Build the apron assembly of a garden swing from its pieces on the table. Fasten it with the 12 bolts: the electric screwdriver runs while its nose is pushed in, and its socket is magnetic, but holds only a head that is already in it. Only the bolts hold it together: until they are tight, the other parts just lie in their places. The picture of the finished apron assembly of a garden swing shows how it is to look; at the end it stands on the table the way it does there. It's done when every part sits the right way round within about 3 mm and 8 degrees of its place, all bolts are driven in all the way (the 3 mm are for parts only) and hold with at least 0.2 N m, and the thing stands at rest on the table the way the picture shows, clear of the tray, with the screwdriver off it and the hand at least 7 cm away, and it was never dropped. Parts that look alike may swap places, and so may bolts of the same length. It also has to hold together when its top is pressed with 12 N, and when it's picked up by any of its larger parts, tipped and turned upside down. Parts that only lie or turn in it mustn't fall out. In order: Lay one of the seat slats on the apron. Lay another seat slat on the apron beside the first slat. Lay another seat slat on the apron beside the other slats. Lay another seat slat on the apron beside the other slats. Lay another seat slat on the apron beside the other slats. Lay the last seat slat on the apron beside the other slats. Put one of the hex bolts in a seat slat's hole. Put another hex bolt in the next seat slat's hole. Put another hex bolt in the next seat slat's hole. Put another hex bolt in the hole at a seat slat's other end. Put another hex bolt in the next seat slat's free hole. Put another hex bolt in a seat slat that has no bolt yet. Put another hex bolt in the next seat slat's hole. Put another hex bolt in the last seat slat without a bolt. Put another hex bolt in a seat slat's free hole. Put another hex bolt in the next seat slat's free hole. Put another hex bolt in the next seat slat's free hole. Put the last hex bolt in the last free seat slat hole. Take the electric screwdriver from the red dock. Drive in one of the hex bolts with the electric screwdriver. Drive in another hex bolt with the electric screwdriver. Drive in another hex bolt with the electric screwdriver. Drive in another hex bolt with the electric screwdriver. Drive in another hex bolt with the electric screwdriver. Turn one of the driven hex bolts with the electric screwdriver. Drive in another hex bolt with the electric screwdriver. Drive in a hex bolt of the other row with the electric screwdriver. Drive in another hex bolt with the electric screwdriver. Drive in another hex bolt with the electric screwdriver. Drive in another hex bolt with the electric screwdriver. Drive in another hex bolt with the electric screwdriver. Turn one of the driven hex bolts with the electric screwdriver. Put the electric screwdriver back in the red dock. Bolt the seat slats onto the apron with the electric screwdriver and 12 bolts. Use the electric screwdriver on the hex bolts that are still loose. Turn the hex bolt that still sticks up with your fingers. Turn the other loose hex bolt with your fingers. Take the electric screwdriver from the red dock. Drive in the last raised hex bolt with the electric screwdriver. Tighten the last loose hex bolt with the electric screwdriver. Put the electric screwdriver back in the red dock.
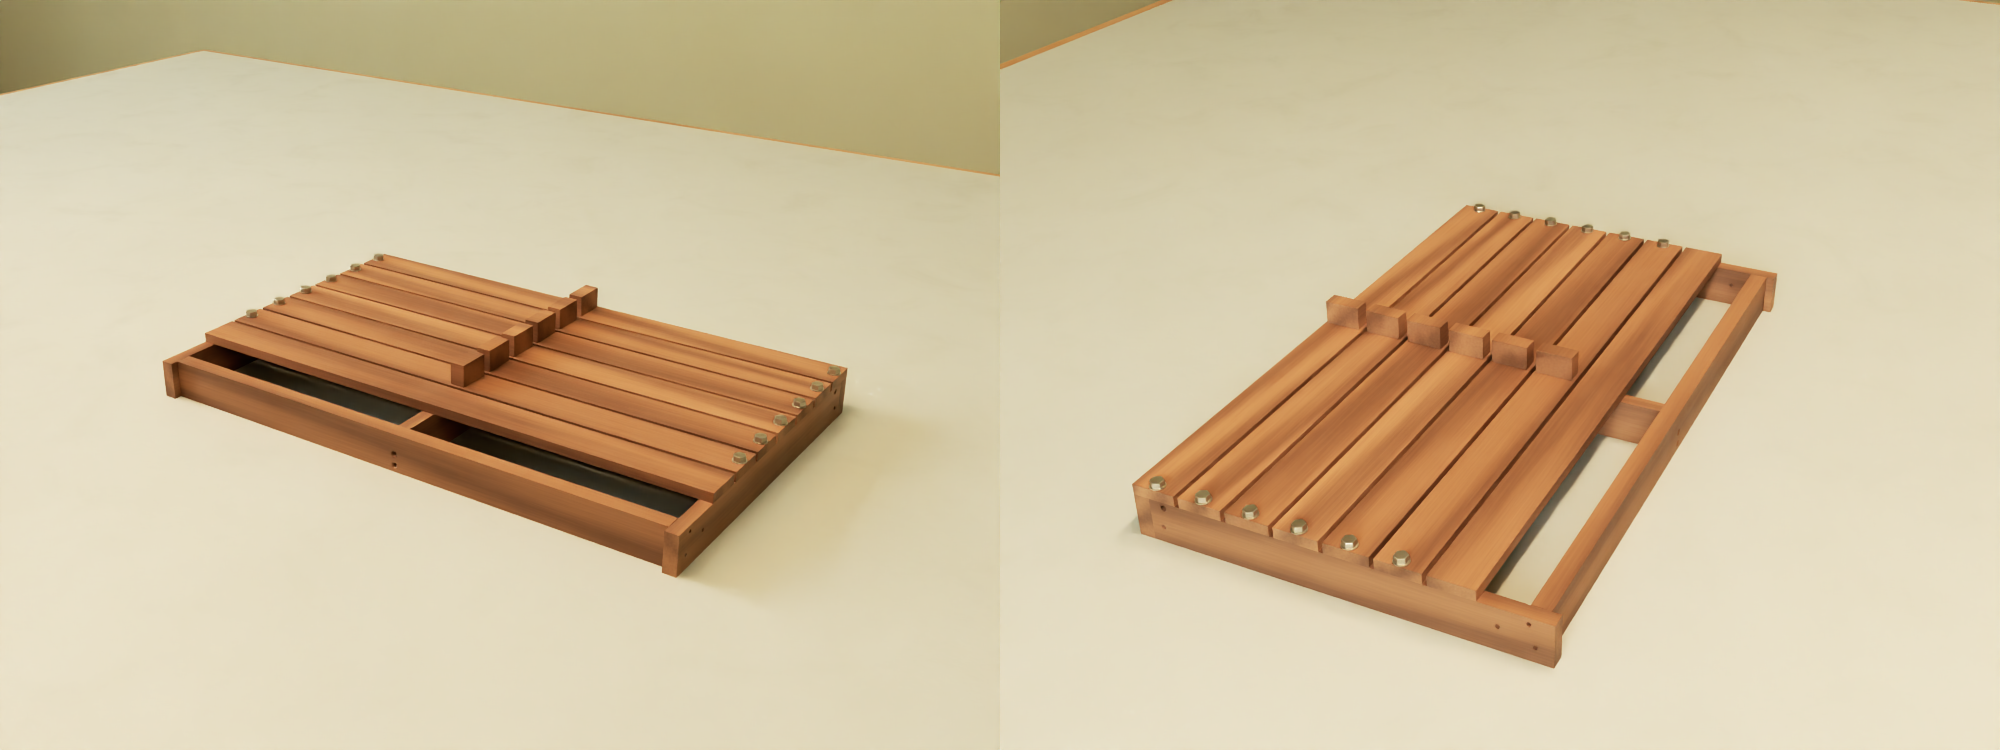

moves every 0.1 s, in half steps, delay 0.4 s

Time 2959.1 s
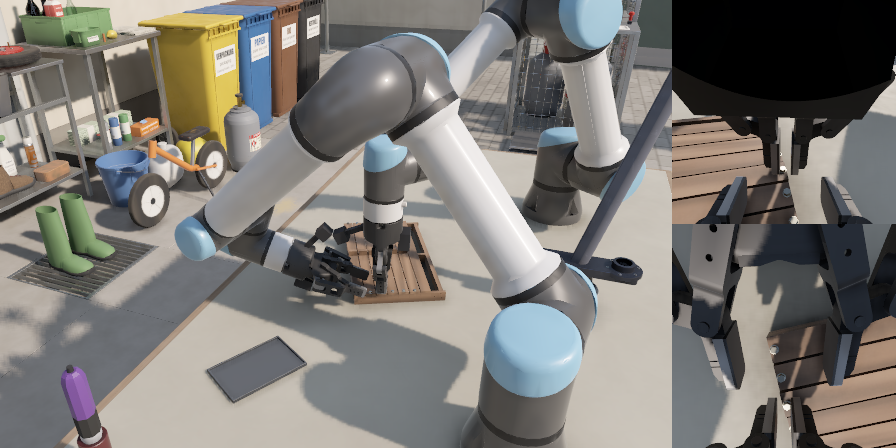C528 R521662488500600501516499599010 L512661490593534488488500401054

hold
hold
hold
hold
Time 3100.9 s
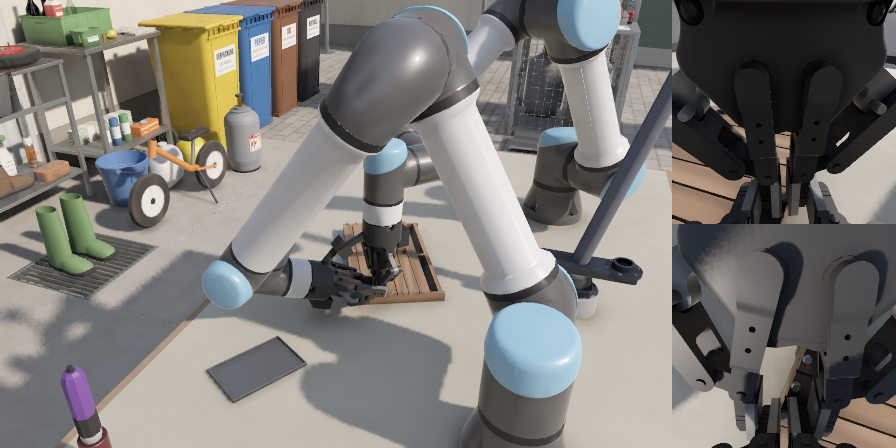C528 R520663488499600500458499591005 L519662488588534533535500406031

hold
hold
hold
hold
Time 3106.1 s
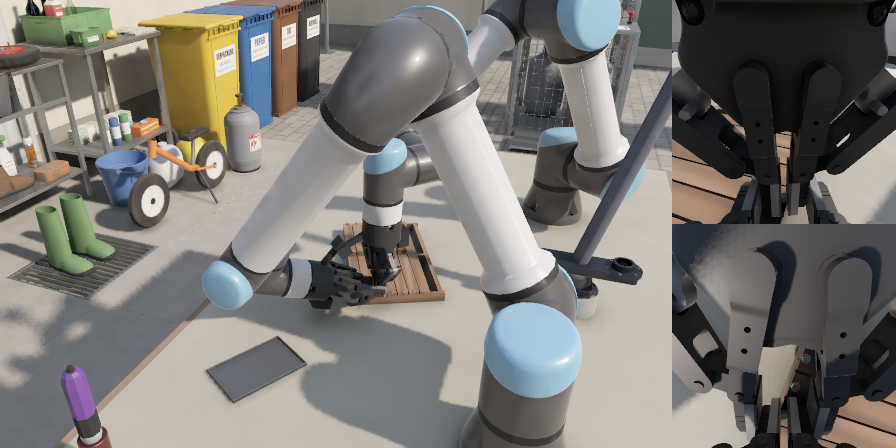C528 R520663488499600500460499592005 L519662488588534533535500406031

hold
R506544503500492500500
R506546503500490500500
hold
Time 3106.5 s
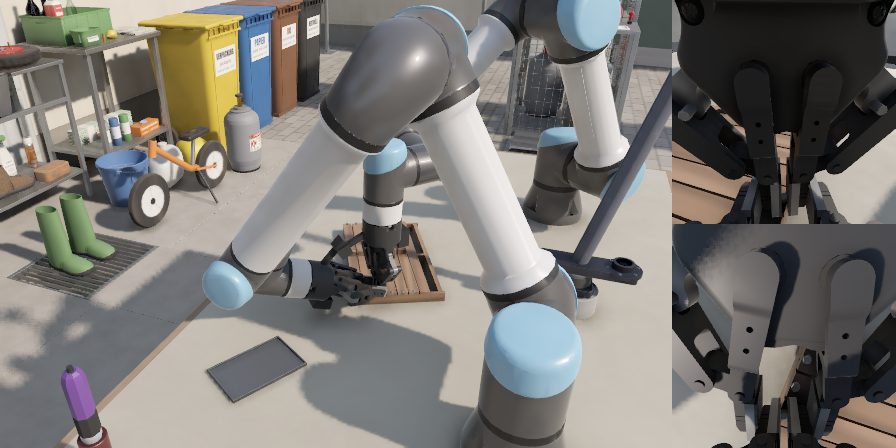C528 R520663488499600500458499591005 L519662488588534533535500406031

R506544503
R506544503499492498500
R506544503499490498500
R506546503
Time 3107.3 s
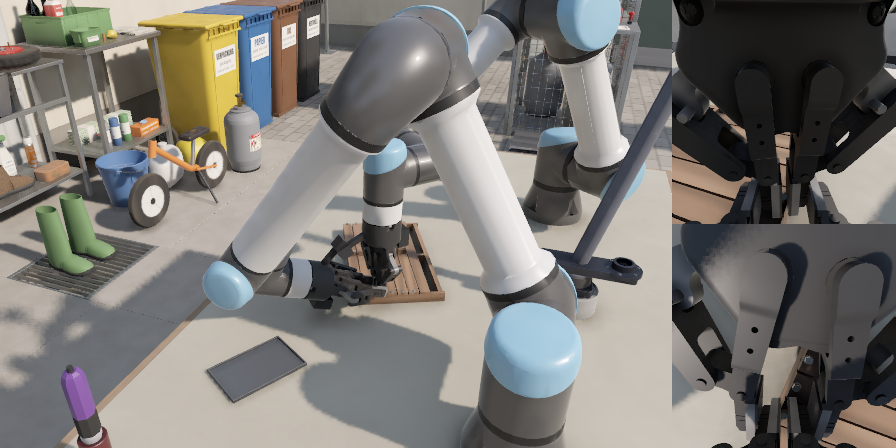C528 R520663488499600500456499590005 L519662488588534533535500406031

R506546503499490498500
hold
R506544503
R506544503500492500500
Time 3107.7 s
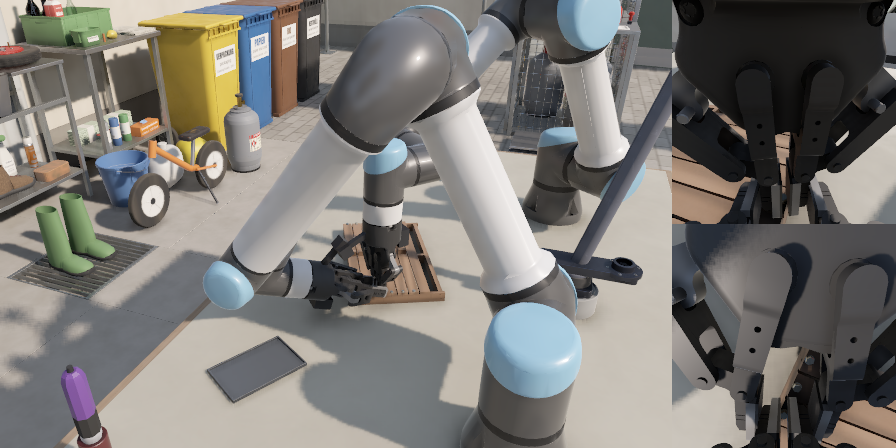C528 R520663488499600500454499589005 L519662488588534533535500407032

R506544503500490500500
hold
hold
R506544503500490500500
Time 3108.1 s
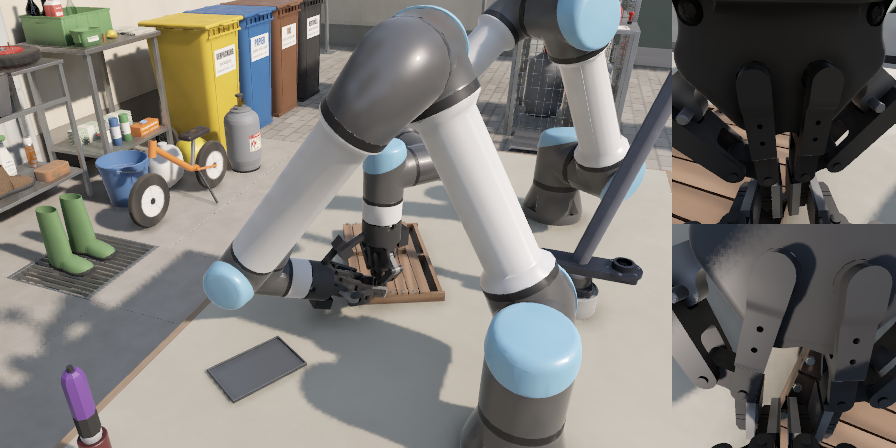C528 R520663488499600500453499588005 L519662488588534533535500406032

hold
hold
hold
hold
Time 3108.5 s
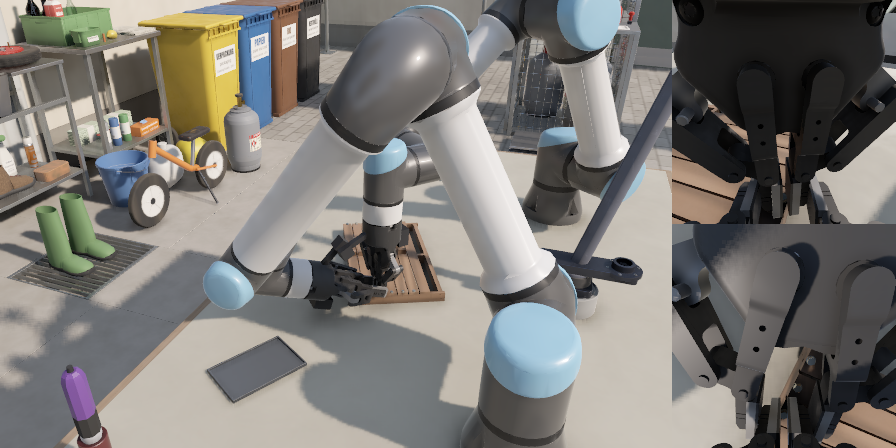C528 R520663488499600500452499588005 L519662487588534533536500407032

hold
hold
hold
hold
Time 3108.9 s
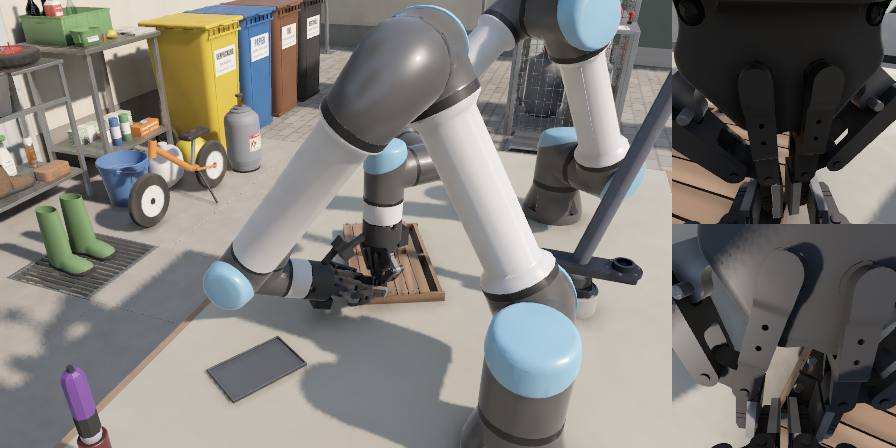C528 R520663488499600500451499587005 L519662487588534533536500407032

hold
hold
hold
hold
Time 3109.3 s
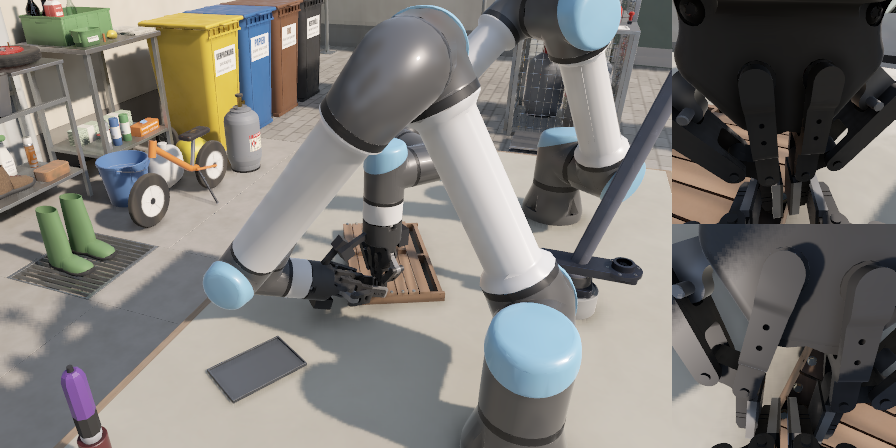C528 R520663488498600500451499587005 L519662487588534533535500407032

hold
hold
hold
hold
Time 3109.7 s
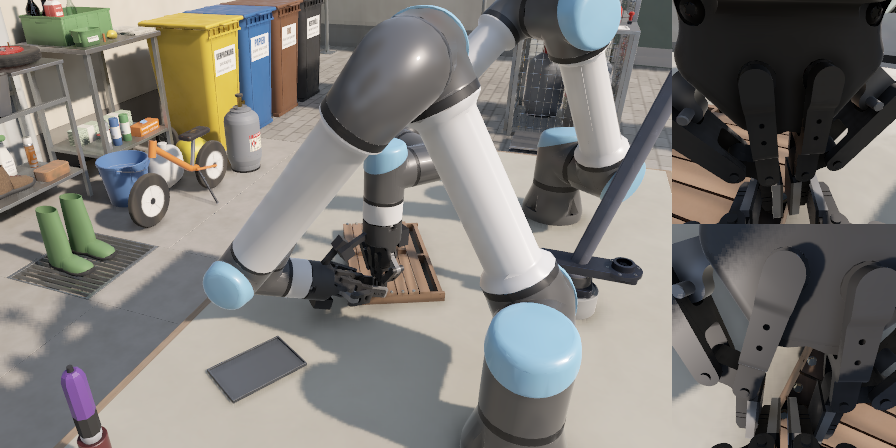C528 R520663488498600500451499587005 L519662487588534533535500407032

hold
hold
R506546503
R506544503501494497500
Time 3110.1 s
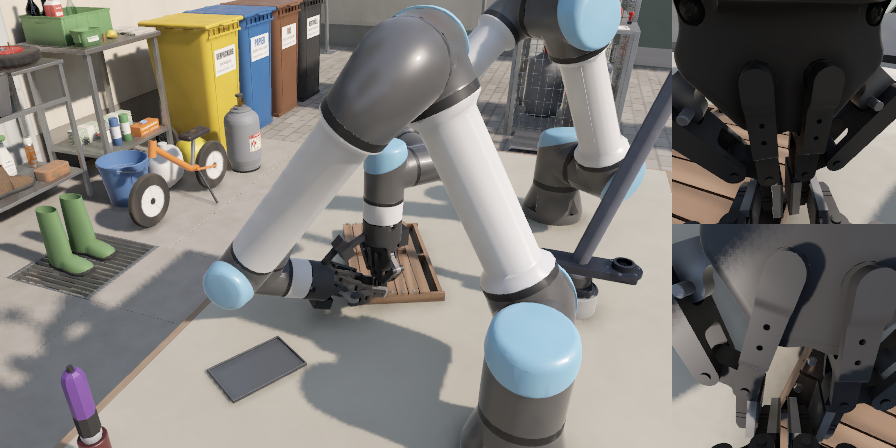C528 R520663488498600500450499587005 L519662487588534533535500406032

hold
hold
R506546503499492498500
R506544503
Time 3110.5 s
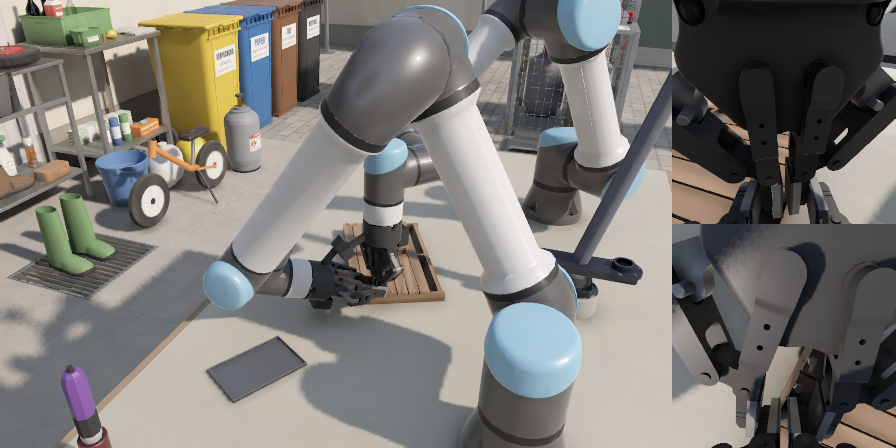C528 R520663488499600500450499587005 L519662487588534533535500406032

hold
hold
hold
hold
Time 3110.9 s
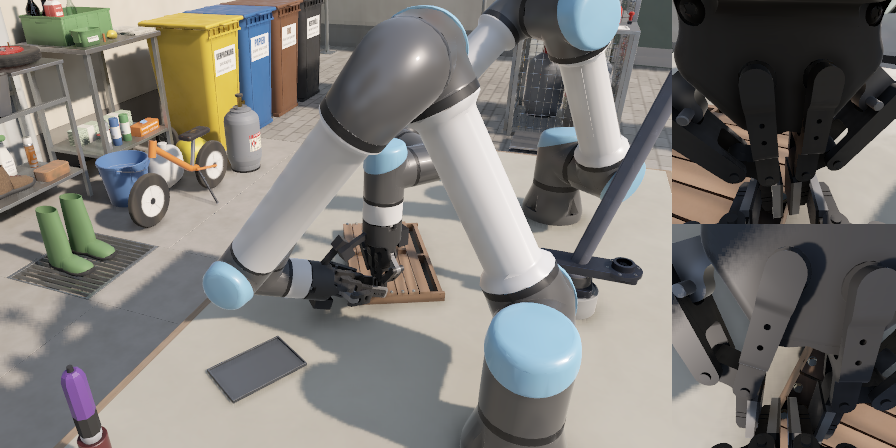C528 R520663488499600500450499587005 L519662487588534533536500407032

hold
hold
hold
hold
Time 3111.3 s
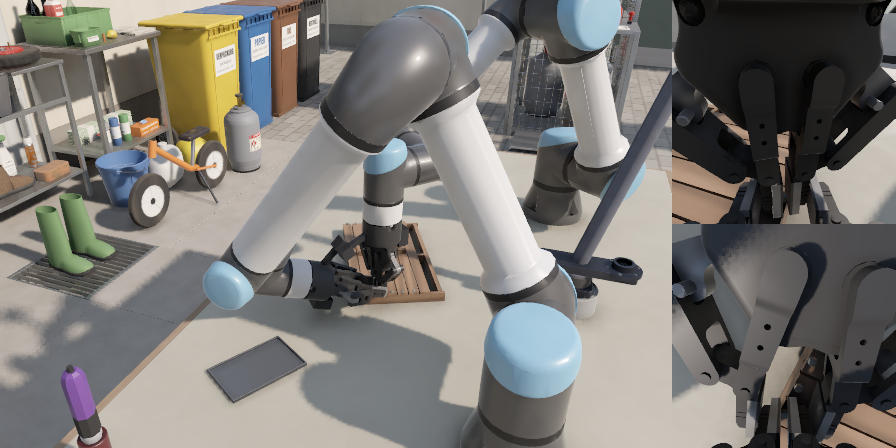C528 R520663488499600500450499587005 L519662487588534533536500407032

hold
hold
R506544503500492500500
hold
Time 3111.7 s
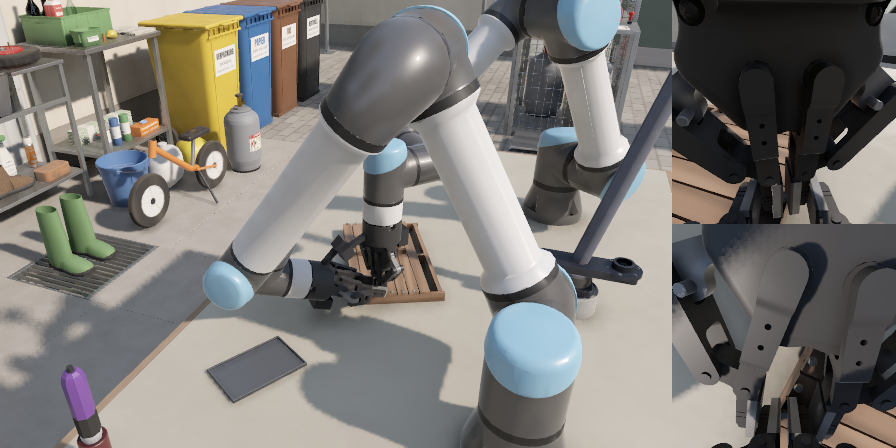C528 R520663488499600500450499586005 L519662487588534533536500407032

hold
hold
R506546503
R506544503
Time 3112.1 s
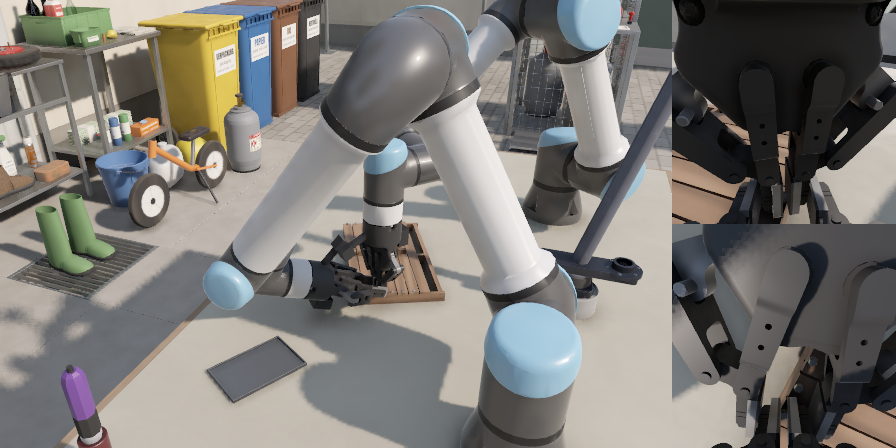C528 R520663488498600500449499586005 L519662487588534534536500407033

R506544503501492497500
hold
hold
hold
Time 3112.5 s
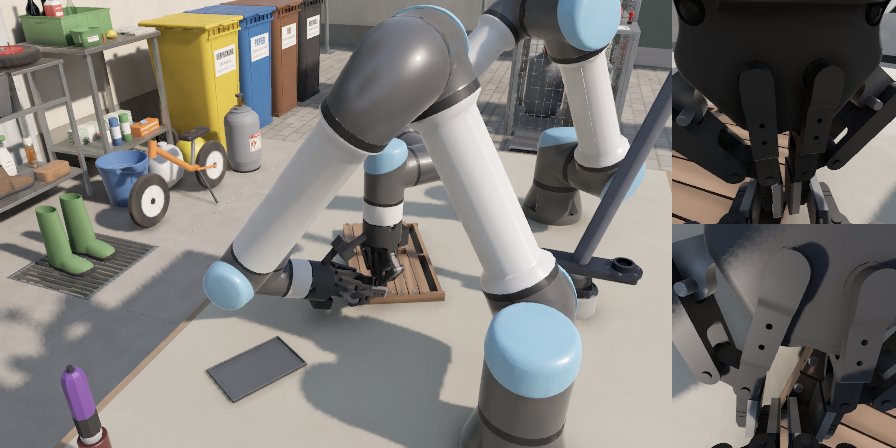C528 R520663488498600500449499586005 L519662487588534533536500407033

hold
hold
hold
R506544503500492500500
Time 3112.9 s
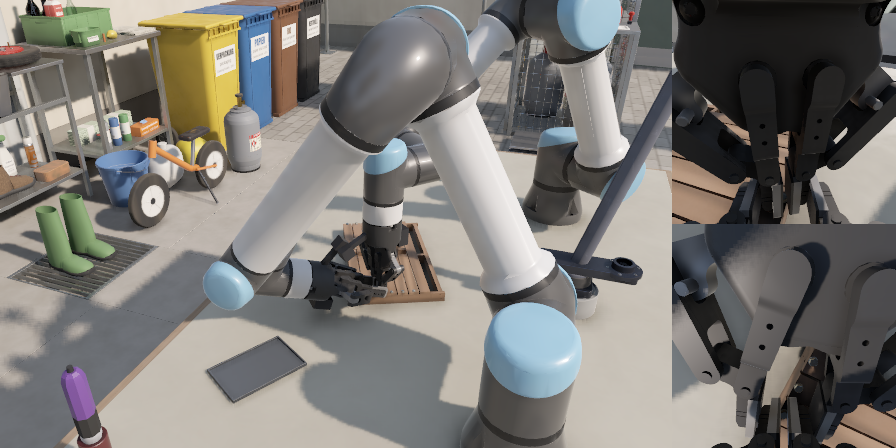C528 R520663488499600500449499586005 L519662487588534534536500407033

hold
hold
hold
hold
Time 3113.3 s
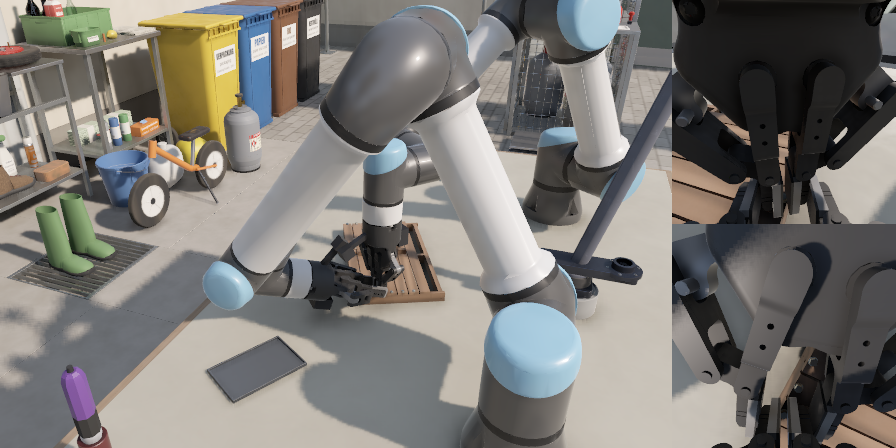C528 R520663488499600500449499586005 L519662487588534533536500407033

hold
R506544503499492498500
hold
hold
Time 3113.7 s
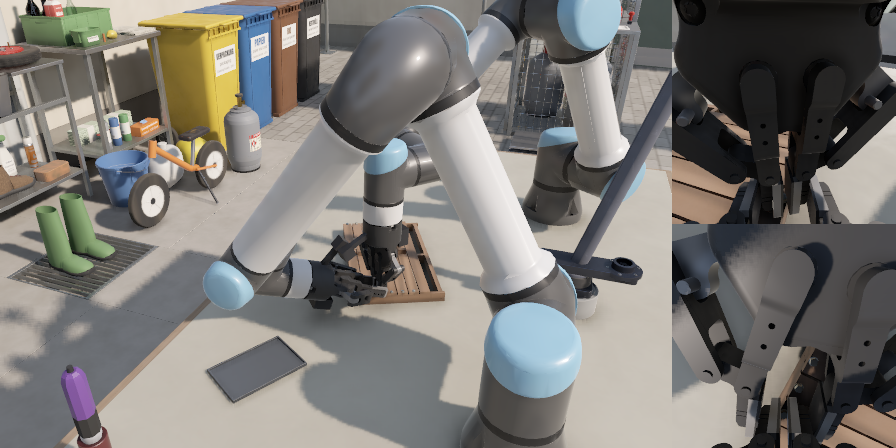C528 R520663488498600500448499586005 L519662487588534533536500407033

hold
hold
hold
hold
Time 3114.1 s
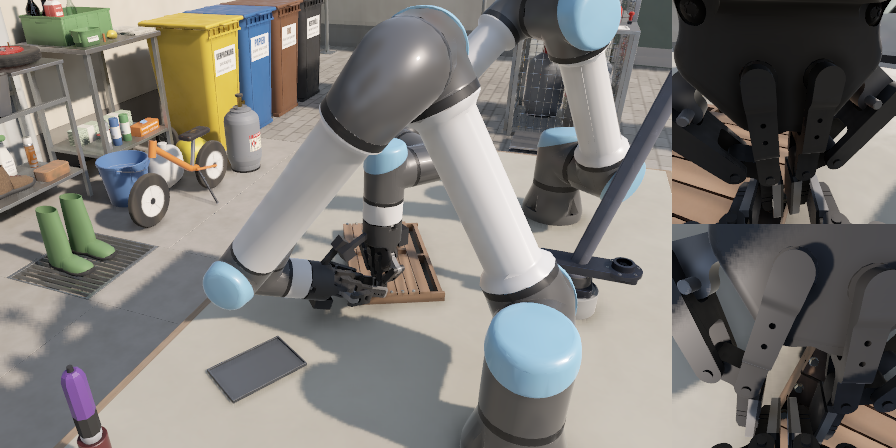C528 R520663488499600500448499585005 L519662487588534533536500407033

hold
hold
hold
hold
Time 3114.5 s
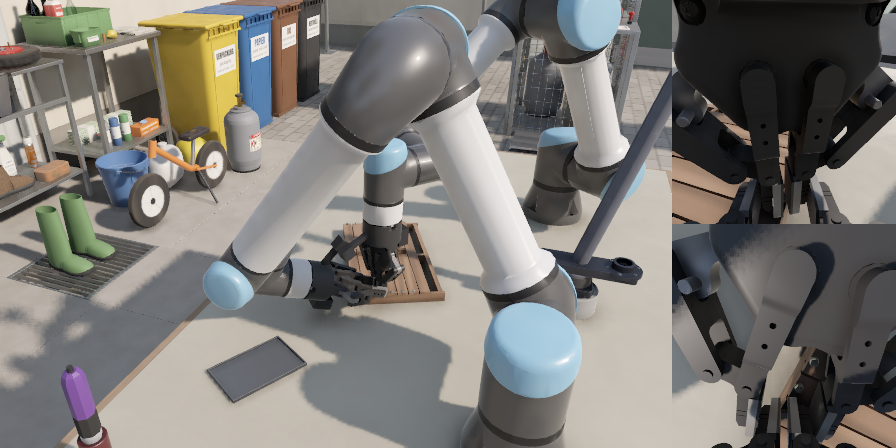C528 R520663488499600500448499585005 L519662487588534533536500407033

hold
hold
hold
hold
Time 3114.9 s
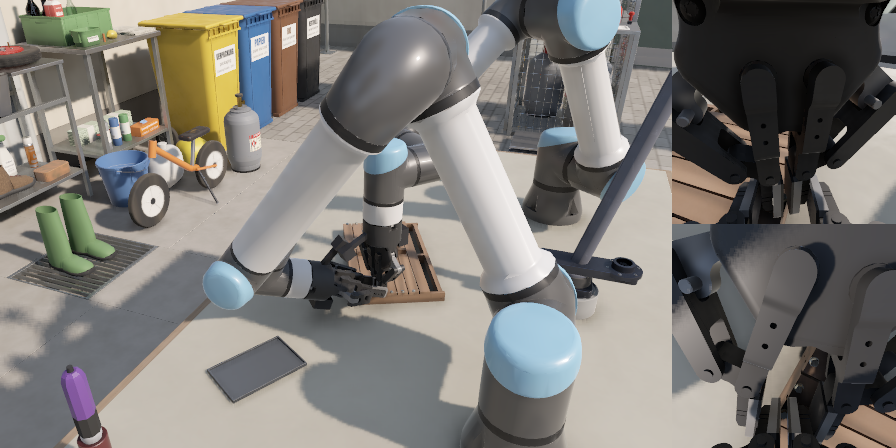C528 R520663488499600500448499585005 L519662487588534533535500407033

hold
hold
hold
hold
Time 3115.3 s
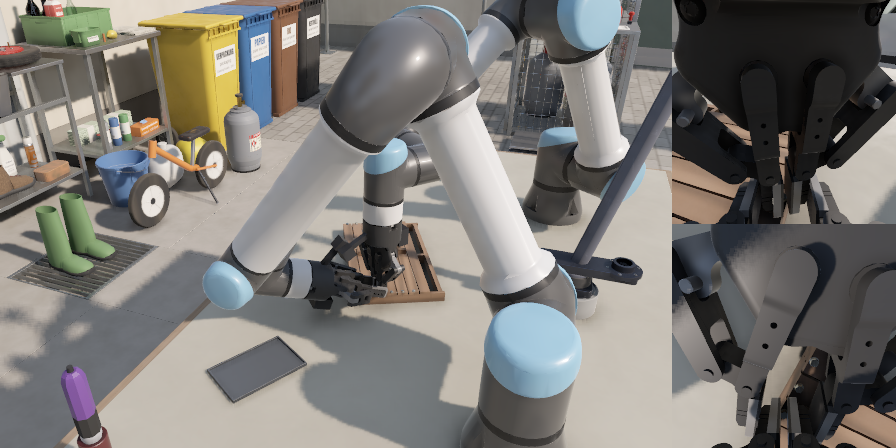C528 R520663488499600500447499585005 L519662487588534533535500407033

hold
hold
hold
hold
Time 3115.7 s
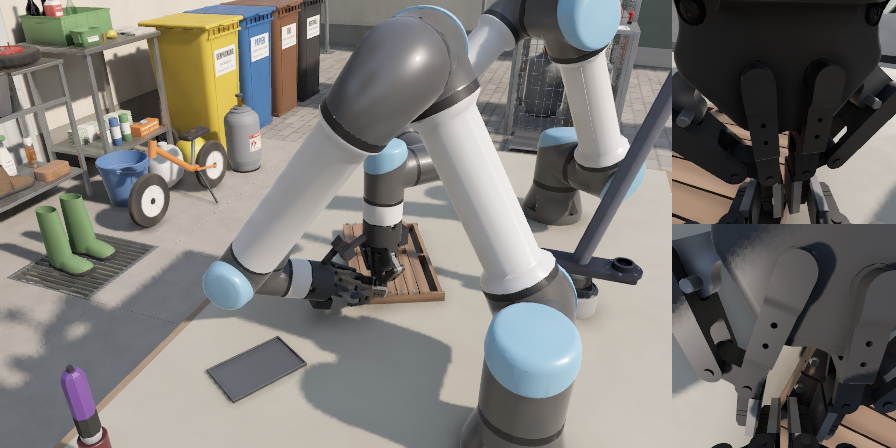C528 R520663488499600500447499585005 L519662487588534533535500406033

R506546503
R506544503501492497500
hold
hold
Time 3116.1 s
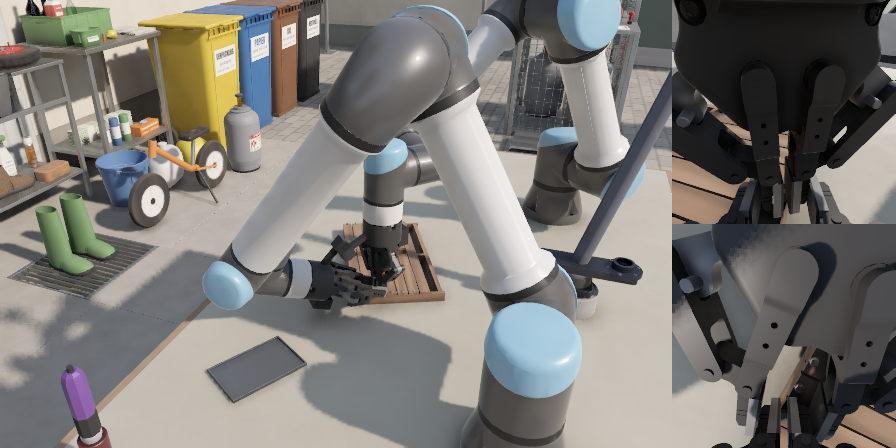C528 R520663488498600500447499585005 L519662487588534533535500406033

hold
hold
hold
hold
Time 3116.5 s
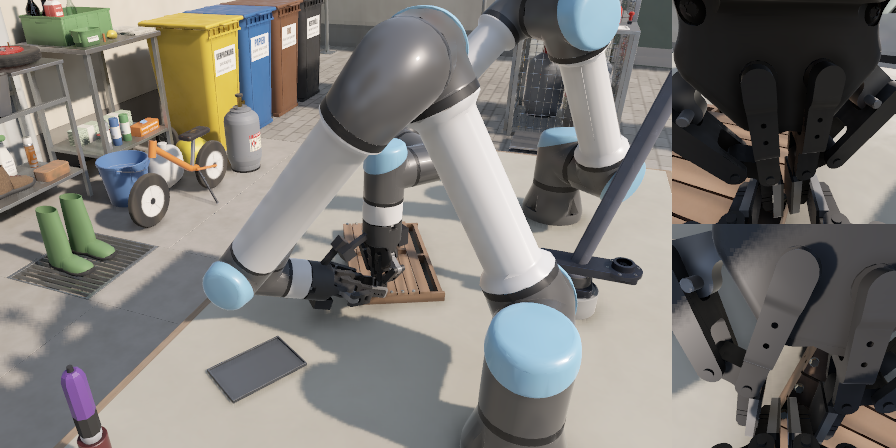C528 R520663488499600500447499585005 L519662487588534534536500407033

hold
hold
hold
R506544503499492498500
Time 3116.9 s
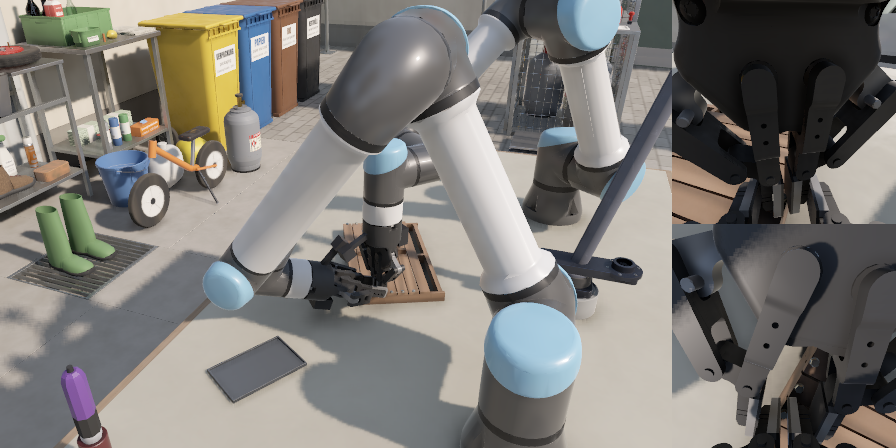C528 R520663488499600500447499585005 L519662487588534533536500407033

hold
hold
hold
hold
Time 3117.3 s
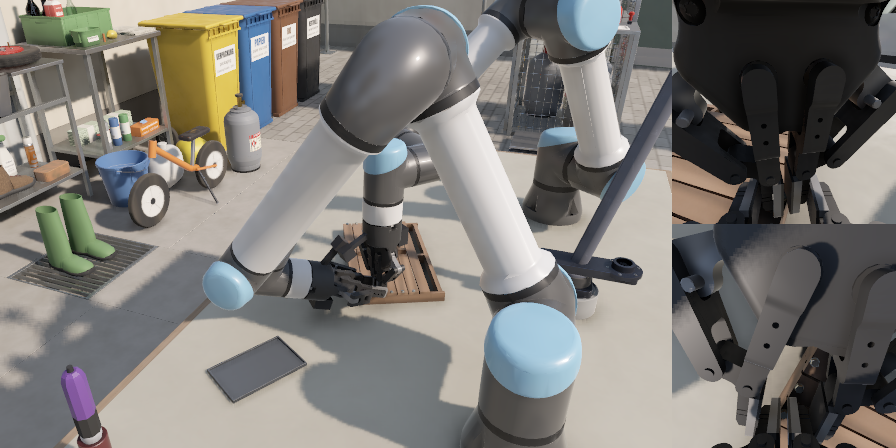C528 R520663488499600500446499584005 L519662487588534533536500407033

hold
hold
hold
hold
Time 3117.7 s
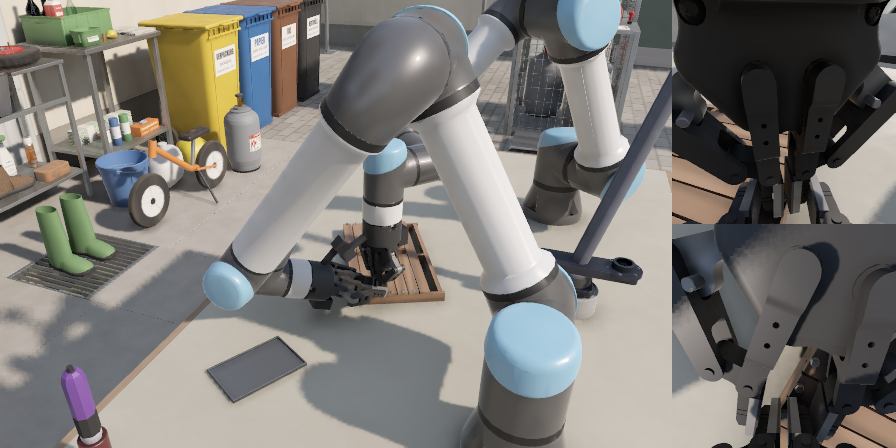C528 R520663488499600500446499584005 L519662487588534533536500407033

R506544503500492500500
hold
hold
hold
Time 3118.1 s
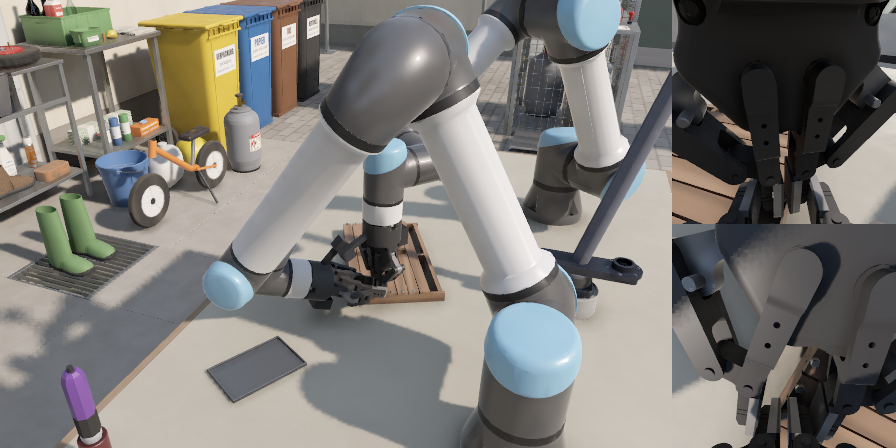C528 R520663488499600500446499584005 L519662487588534533536500407033

R506542503
hold
R506544503
R506544503501492497500
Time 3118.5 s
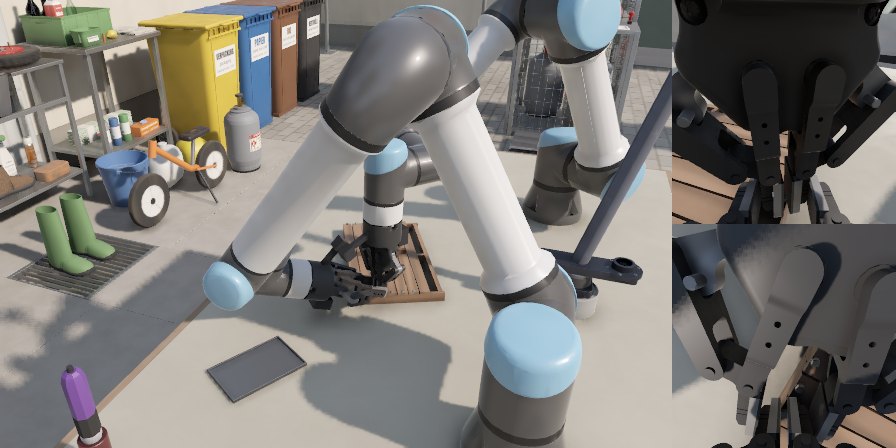C528 R520663488498600500446499584005 L519662487588534534536500407033

hold
hold
hold
hold
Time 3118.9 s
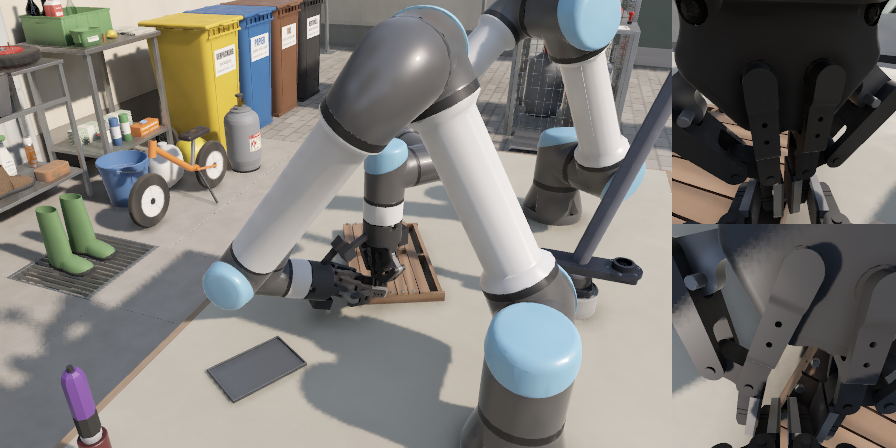C528 R520663488498600500445499584005 L519662487588534533536500407033

hold
hold
hold
hold
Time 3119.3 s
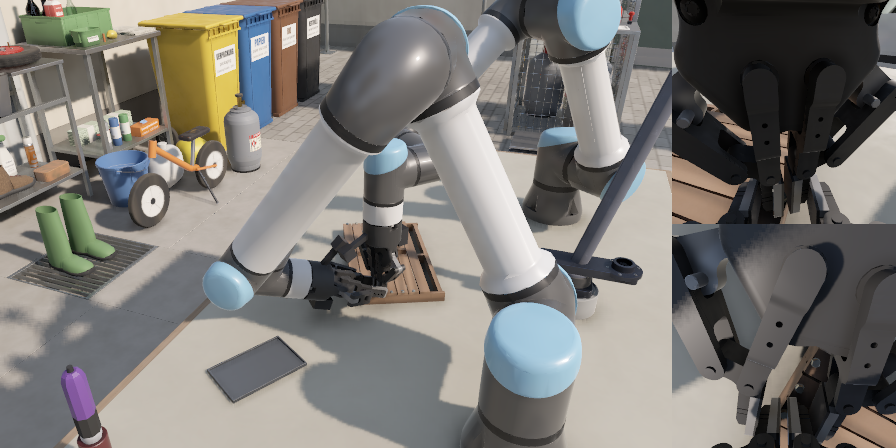C528 R520663488499600500445499584005 L519662487588534534536500407033

hold
hold
hold
hold
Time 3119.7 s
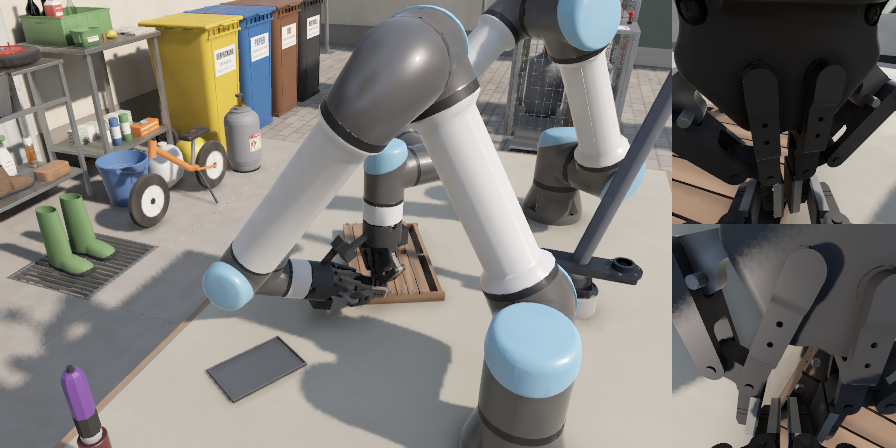C528 R520663488499600500445499583005 L519662487588534534536500407033

hold
hold
hold
hold
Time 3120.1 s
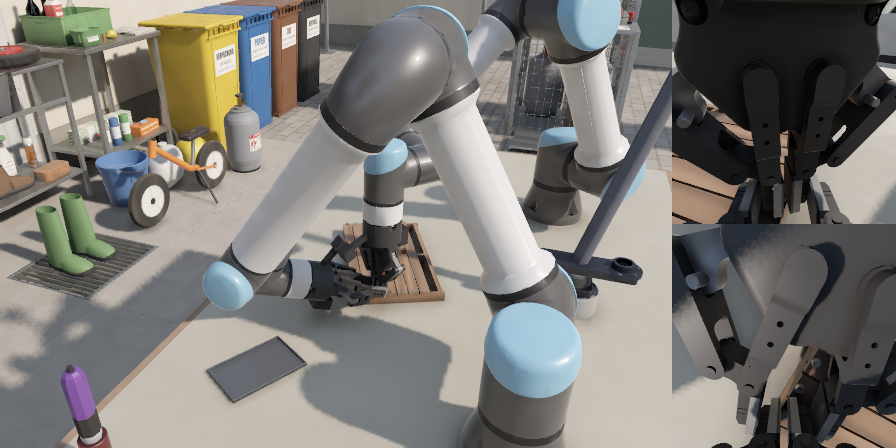C528 R520663488499600500445499583005 L519662487588534533536500407033

hold
hold
hold
R506544503499492498500
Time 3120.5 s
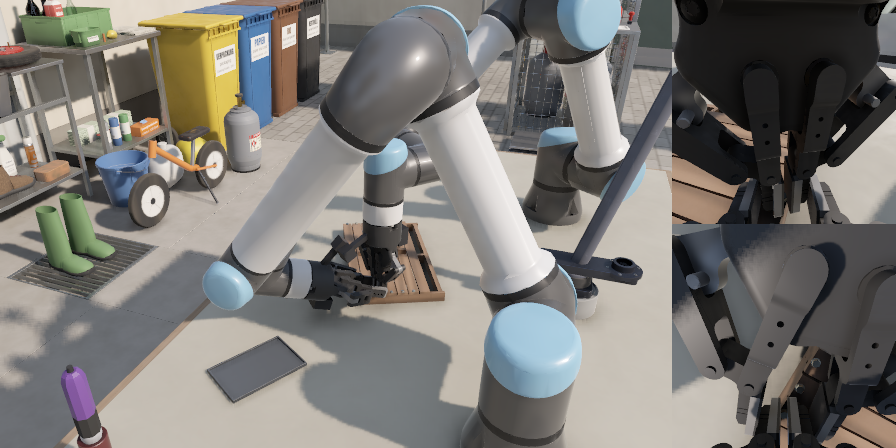C528 R520663488499600500445499583005 L519662487588534533535500407033

hold
R506542503
R506544503499490498500
hold
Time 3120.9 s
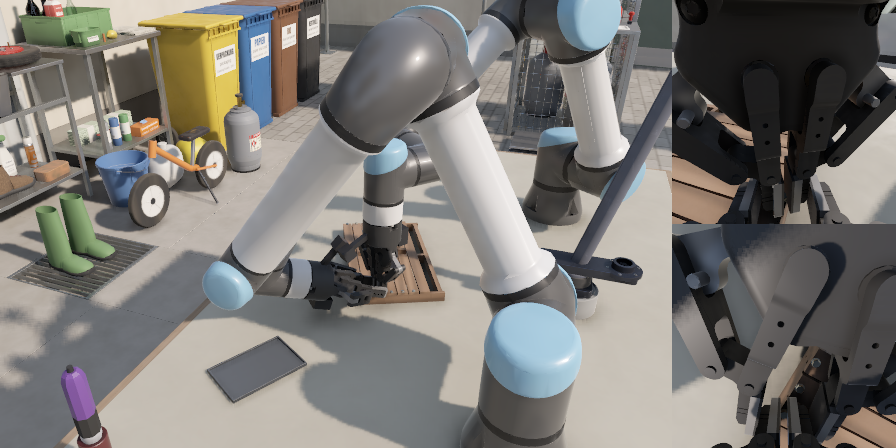C528 R520663488499600500445499583005 L519662487588534533536500407033

hold
R506542503499490498500
hold
R506544503499490498500
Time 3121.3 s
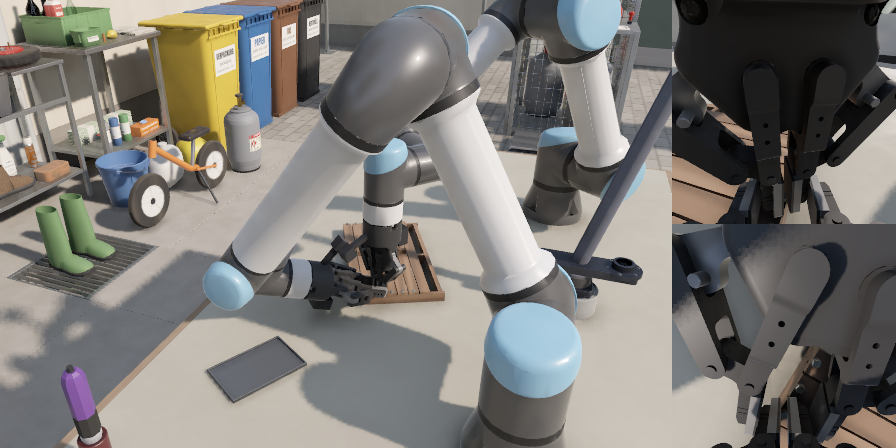C528 R520663488499600500444499583005 L519662487588534534536500407033

hold
R506544503500488500500
hold
hold
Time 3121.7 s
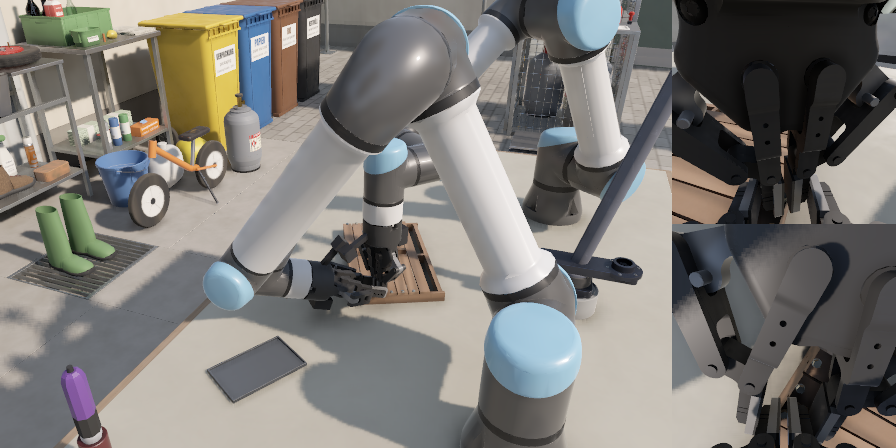C528 R520663488499600500443499582005 L519662487588534534536500407034

R506542503499490498500
hold
R506542503501488497500
R506544503
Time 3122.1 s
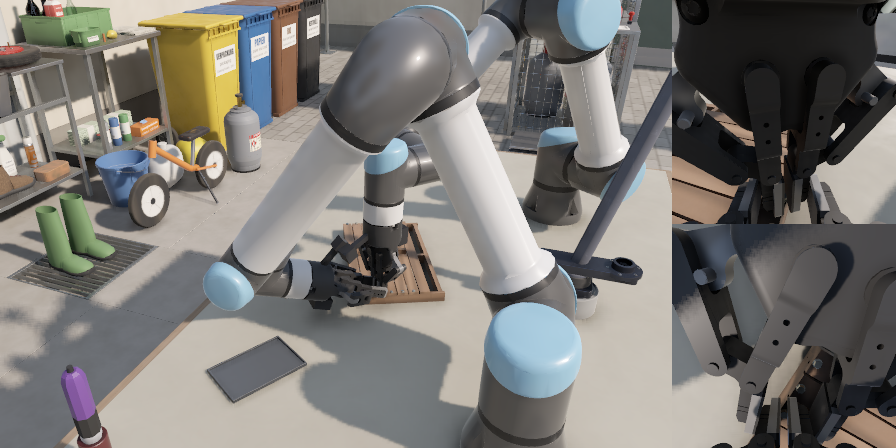C528 R520663488498600500442499581005 L519662487588534534536500407034

hold
R506544503499490498500
hold
R506542503502490499500
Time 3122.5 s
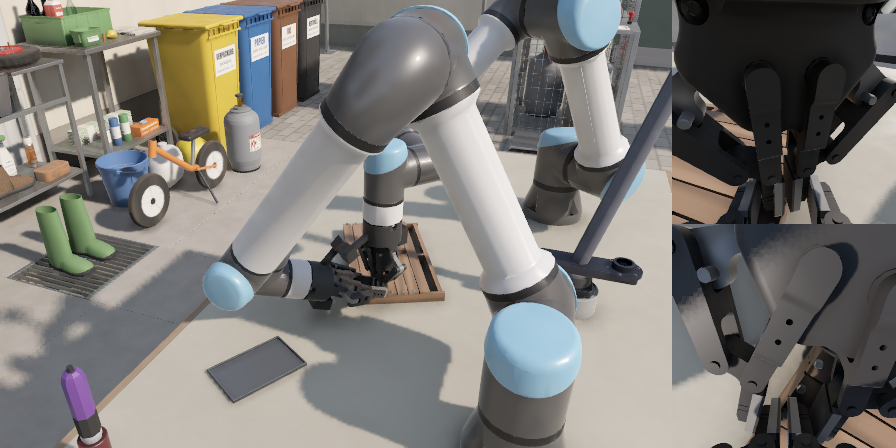C528 R520663488499600500440499580005 L519662487588534534536500407034

R506544503502490499500
R506544503501490497500
R506544503501490497500
hold
